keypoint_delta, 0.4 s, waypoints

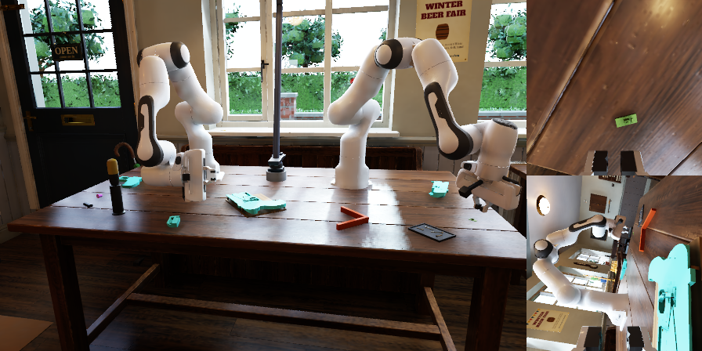R -200 342 1334, 98 -3 -22, -1 98 -19, 19. L 705 419 1132, -6 99 12, -36 -13 92, 10. Camera 474, -1 25 97, 100 2 0

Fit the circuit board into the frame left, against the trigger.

R500500501500499500500499499 L497502508516503498490500485
